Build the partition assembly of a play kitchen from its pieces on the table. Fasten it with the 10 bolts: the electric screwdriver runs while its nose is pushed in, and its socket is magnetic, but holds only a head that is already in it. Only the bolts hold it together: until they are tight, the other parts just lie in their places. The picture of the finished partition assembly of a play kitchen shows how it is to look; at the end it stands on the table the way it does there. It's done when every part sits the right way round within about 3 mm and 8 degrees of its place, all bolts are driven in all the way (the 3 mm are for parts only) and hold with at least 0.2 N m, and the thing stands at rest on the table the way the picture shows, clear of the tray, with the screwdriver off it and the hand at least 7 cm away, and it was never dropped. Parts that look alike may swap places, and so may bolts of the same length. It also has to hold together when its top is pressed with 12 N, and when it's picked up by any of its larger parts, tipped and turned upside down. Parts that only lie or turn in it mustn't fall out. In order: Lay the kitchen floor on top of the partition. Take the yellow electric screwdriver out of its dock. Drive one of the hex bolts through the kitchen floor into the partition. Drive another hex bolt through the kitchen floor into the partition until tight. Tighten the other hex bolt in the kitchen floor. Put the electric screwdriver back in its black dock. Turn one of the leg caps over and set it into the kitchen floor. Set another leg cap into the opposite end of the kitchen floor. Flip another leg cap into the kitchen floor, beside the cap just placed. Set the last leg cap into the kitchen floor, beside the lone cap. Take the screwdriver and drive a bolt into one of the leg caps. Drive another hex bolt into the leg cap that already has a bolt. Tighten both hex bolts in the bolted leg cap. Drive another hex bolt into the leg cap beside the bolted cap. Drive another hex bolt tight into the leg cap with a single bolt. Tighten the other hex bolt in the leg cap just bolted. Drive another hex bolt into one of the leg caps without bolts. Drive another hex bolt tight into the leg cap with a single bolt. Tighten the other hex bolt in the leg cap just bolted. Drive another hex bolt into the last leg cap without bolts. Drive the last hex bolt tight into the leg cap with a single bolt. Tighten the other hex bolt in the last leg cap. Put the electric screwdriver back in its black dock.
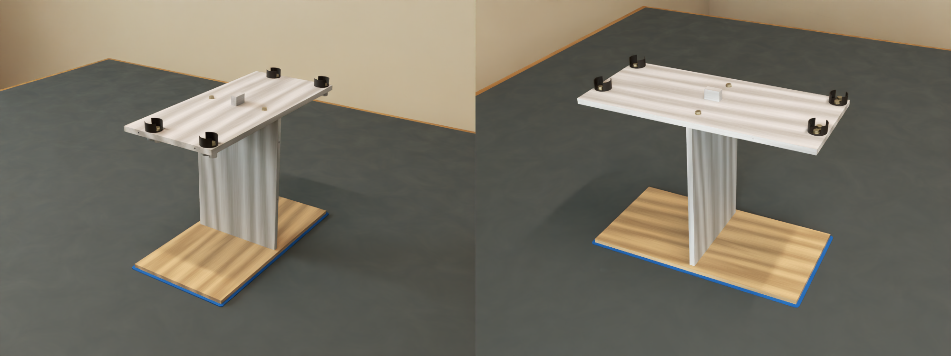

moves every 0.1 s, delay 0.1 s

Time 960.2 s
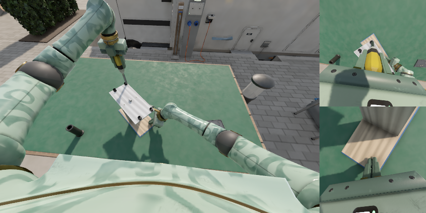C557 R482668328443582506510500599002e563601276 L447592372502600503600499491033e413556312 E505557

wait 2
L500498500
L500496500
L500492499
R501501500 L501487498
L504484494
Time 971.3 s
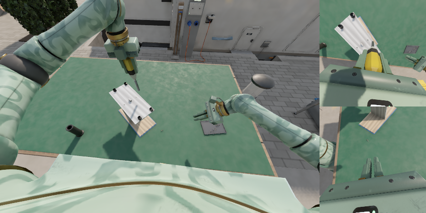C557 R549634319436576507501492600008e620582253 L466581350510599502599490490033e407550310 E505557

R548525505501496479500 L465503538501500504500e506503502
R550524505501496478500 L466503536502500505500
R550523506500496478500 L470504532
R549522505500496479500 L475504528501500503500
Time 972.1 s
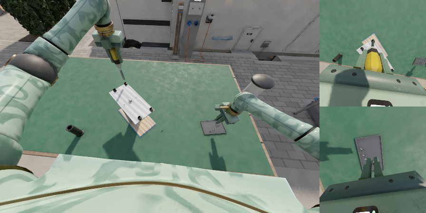C557 R591655323492600501484497599008e620579258 L445585373502600503599498490033e412552312 E505557

R520515501500498491500
R510511500500499495500
R503506500
hold
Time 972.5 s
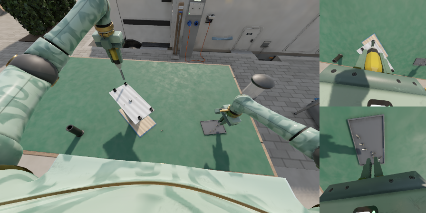C557 R596660324500600501482499598008e618580259 L445585373502600503599499490033e412552312 E505557

hold
hold
R500500499
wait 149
R495500499500499500500
R489500497
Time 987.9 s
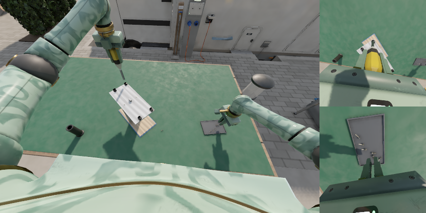C557 R596661324500600501482499598008e618580259 L445585373502600503599499490033e412552312 E505557

R479499494500498500500
R469499492500497500500
R458500490500496500500
R450501489500496500500
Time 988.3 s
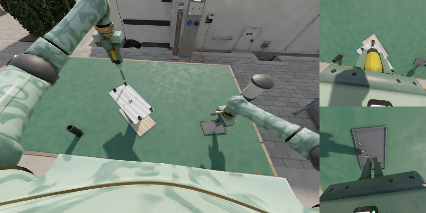C557 R586661321500600501478499598008e616583260 L445585373502600503599499490033e412552312 E505557

R449501487500496500500
R450500486500496500500
R451499486500496500500
R451498487500496500500
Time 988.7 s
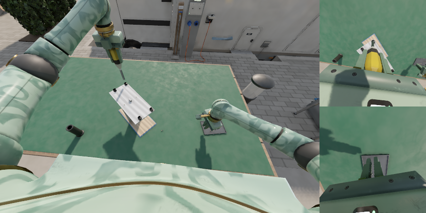C557 R567661317501600501473499596008e612586262 L445585373502600503599499490033e412552312 E505557

R450498489500496500500
R450500490500496500500
R450500489500496501500
R451500487500496501500
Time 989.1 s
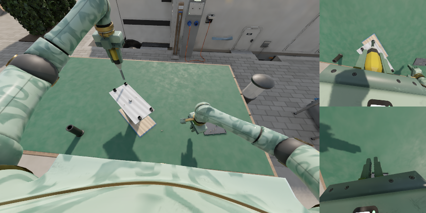C557 R544661312501600502467499594008e599593268 L445585373502600503599499490033e412552312 E505557

R451500487500496500500
R451501489500496500500
R451502489500496500500
R454502489500496500500
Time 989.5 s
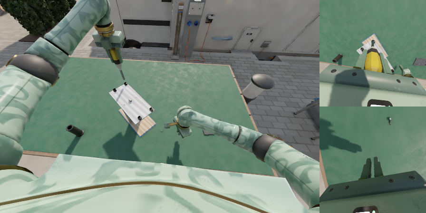C557 R523661307500600501462499592008e585598273 L445585373502600503599499490033e412552312 E505557

R463503490500496500500
R473506492
R484506495
R493505497
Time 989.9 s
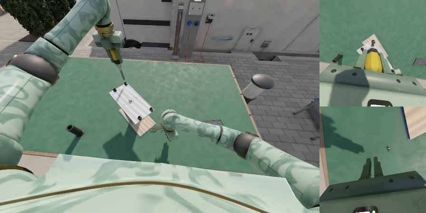C557 R510663303501600501458499591008e576600274 L445585373502600503599499490033e412552312 E505557

R499503499
hold
hold
hold
hold
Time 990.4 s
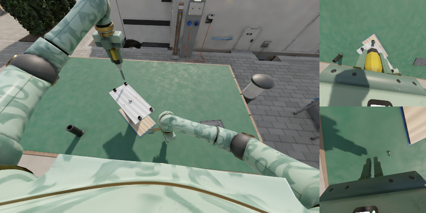C557 R508664303500600501458499591008e574601274 L445585373502600503599499490033e412552312 E505557

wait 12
R500500500
R500501503500499500500
R499502507
R498504511
R497505514500499500500
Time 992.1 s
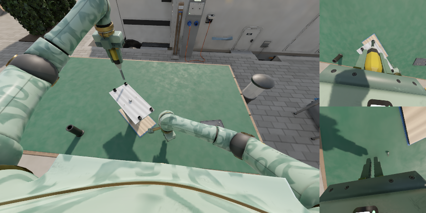C557 R508665305500600501457499590008e573600275 L445585373502600503599499490033e412552312 E505557

R497505515
R497505515
R496504513
R496503511
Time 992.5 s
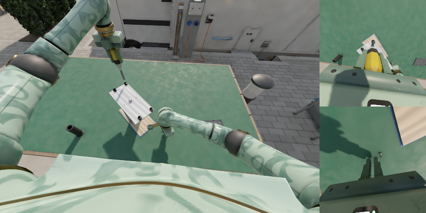C557 R506668311501600501456500590008e568599277 L445585373502600503599499490033e412552312 E505557

R495501509
R496500508
R497499506
R499500504
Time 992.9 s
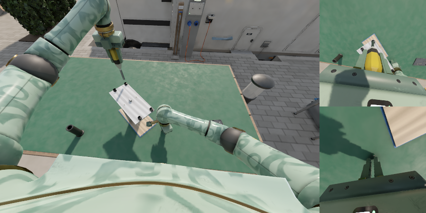C557 R505669315500600501456499590008e566599278 L445585373502600503599499490033e412552312 E505557

R499500502
hold
hold
hold
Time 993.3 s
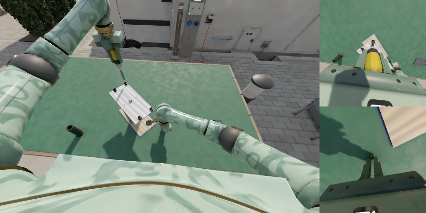C557 R504669316500600501456499590008e565598279 L445585373502600503599499490033e412552312 E505557

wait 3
R501501499
R501502499
R500504499
R500504499
R500504499
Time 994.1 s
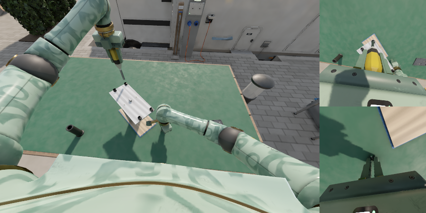C557 R504670316501600501456499590008e564599278 L445585373502600503599499490033e412552312 E505557

R500503499
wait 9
R499500499
R499501499
hold
hold
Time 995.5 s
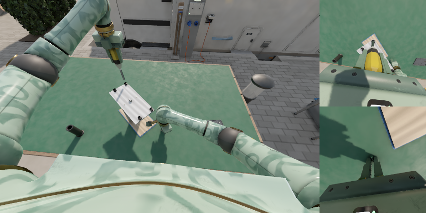C557 R504671316500600501456499590008e564599278 L445585373502600503599499490033e412552312 E505557

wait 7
R500501499500499500503
R500500499500499500503
R500500500500500500496
hold
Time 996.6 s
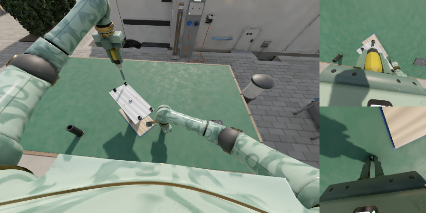C557 R504671316500600501456499590011e564599278 L445585373502600503599499490033e412552312 E505557

hold
hold
R500500500500500500495
hold
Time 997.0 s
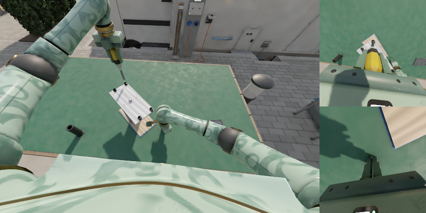C557 R504671316500600501456499590004e564599278 L445585373502600503599499490033e412552312 E505557

hold
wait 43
R500500499 L503498497
R500499499 L506496493
R501496497 L513493484500500498500
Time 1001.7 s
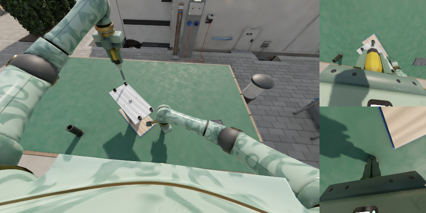C557 R504671316500600501456499590002e564599278 L446585373502600503599498490033e412552312 E505557

R503493495 L519491475500500497500
R504491490 L527491468499500497500
R506491484 L532491464499500496500e493499498
R507491479 L536491462499500496500
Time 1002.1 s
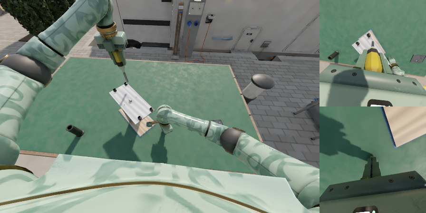C557 R505669314500600501456499590002e567599278 L453583364505600504599496490033e408551311 E505557

R508490478 L537492462499500496500
R506486481500501502500 L538492462499500495500
R503483486500502506500 L538493462498500495500
R500480494500505512500 L538494462499500495500e509501504
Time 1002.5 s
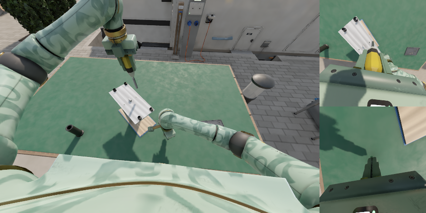C557 R508663305498600502457497590002e577600274 L470579347512599503599489490033e407549311 E505557

R498478500499508518500 L538496461499500496500
R496477504499510523500 L536496460499500496500
R494477506499512527500 L536494459499500495500
R495477506498512530500 L533493462499500495500e517500505
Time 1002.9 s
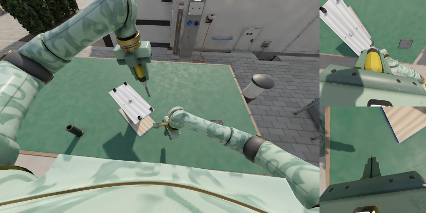C557 R507653305471596503470488595002e588600268 L485577331517598502598483491033e412548313 E505557

R496476506497511531500 L530494466499500496500
R497474507496511530500e522502472 L524495474
R497474507494511530500 L516497483500500498500
R498473507493510530500 L508497492
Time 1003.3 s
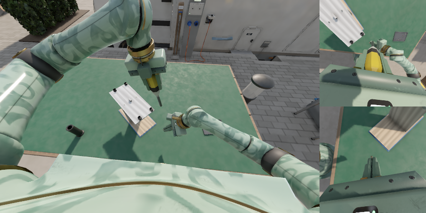C557 R506643308435576506492486599002e598600257 L497576318522598502597479491033e418548315 E505557

R499471507493508530500
R499468508493507528500
R500465510494506524500
R500463511496504517500
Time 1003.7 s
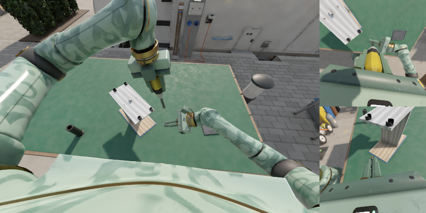C557 R506633310413549508506495600002e601601252 L498576317523597502597477491033e419548315 E505557

R501462511497502510500
R501469509498501505500
R501480506
R501490503500500501500
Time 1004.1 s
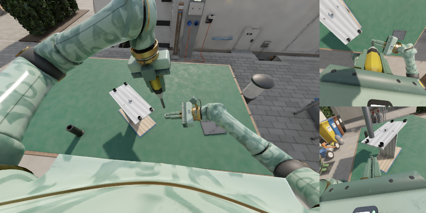C557 R507618315406534510511501599002e603599253 L498576317523597502597478491033e419548315 E505557

hold
hold
hold
hold
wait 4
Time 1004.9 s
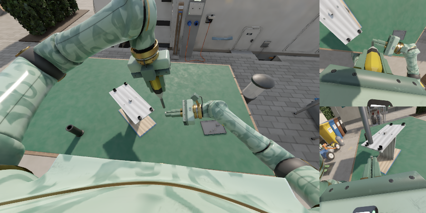C557 R507616316406533510510501599002e603599254 L498576317523597502597478491033e419548315 E505557

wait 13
L500500499
L501502499
L502506498
L503510496
L503512495
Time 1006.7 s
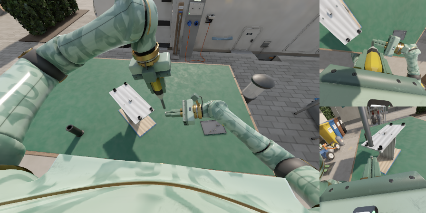C557 R507616316406533510510501599002e603599254 L499579316523597502597478491033e419550315 E505557

L502511496
L502509496
L501506497
R500499499 L500503499
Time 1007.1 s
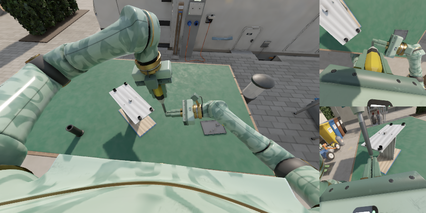C557 R507616316406533510510501599002e603599254 L500583315523597502597478491033e420554314 E505557

L499503500e501507499
L500502501
L501502500
L501502500
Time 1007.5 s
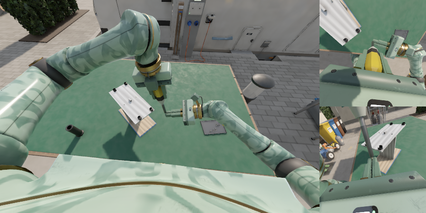C557 R507616315406534510510501599002e603598253 L500584315523597502597477491033e420555314 E505557

L501503498
L501503498
R499497500 L501504498
L501504498
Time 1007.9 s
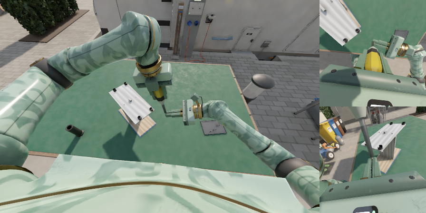C557 R507616315406534509510501599002e603598254 L500585315523597502597478491033e420556314 E505557

L501504498
L500504498
L499504499
L500503500
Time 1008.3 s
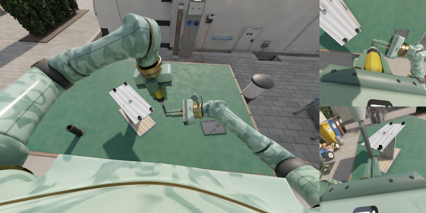C557 R507616315406534510511501599001e603598254 L500585315523597502597477491033e420556314 E505557

L500502500
hold
hold
L501500498
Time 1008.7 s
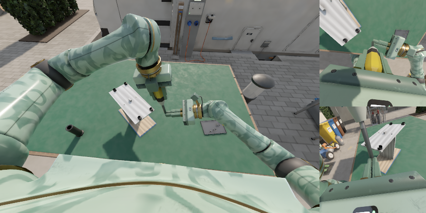C557 R507616315406534510511501599002e603598254 L500585315523597502597478491033e420556314 E505557

L500498498
L500497499
L500498499
hold
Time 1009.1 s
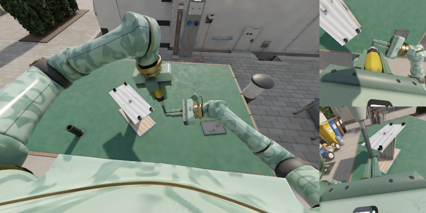C557 R507615315406533509510501599002e603598254 L500584315522597502597478491033e420555314 E505557

hold
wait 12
R499500499500500500515 L500499500
R499500499500500500508
hold
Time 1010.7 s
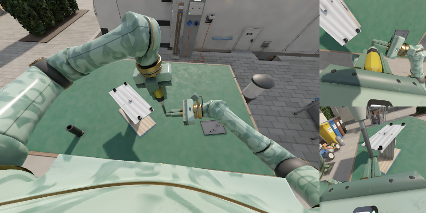C557 R507616315406533509510501599017e603598254 L500585315523597502597478491033e420556314 E505557

L499499499
hold
hold
L500498500
